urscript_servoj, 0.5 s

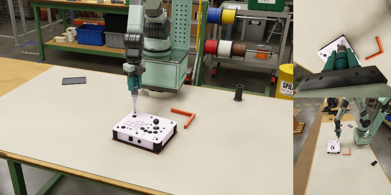R joints 1 27 4 126 -4 28 -53, 381 -11 196, 0 0 -100, -87 50 0, 33. Camera 1645 509 829, -84 -31 -45, -34 94 0
servoj([0.0174, 0.4713, 0.0785, 2.1927, -0.0710, 0.4818, -0.9316])
rq_move(165)

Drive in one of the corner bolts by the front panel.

servoj([0.0160, 0.4767, 0.0765, 2.1970, -0.0714, 0.4677, -0.9291])
rq_move(255)
